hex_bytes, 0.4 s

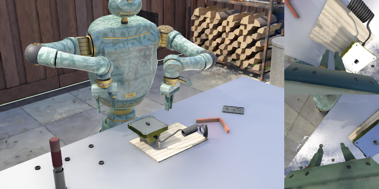R -173 703 1446, 3 100 -1, 100 -3 8, 56. L 113 718 1498, -7 100 -1, -52 -4 -86, 18. Base. Camera 1623, -1 40 92, 100 2 0

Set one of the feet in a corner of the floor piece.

6675B1B3A81F92F95CA0A96E3EF7887C974D4C1D5C800800800
